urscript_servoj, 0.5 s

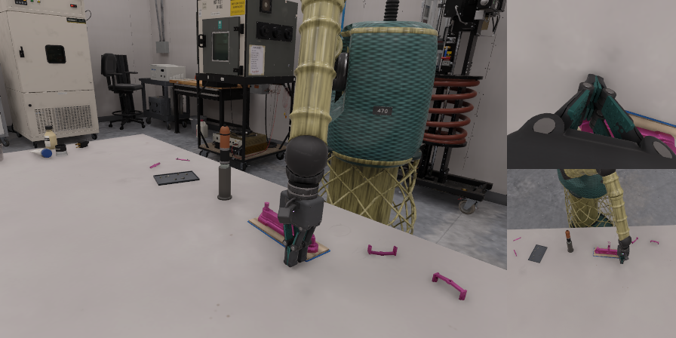R joints 127 -2 1 103 -2 -23 40, 738 -207 17, 2 -2 -100, -60 -80 1, 0. Torso joints 603. Camera 1378 -160 429, -92 -22 -32, -24 97 3
servoj([2.2151, -0.0299, 0.0124, 1.8010, -0.0310, -0.3986, 0.7057])
rq_move(255)
set_torso([0.603])

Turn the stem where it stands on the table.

servoj([2.2246, -0.0249, 0.0712, 1.8376, -0.1149, -0.3896, 0.5776])
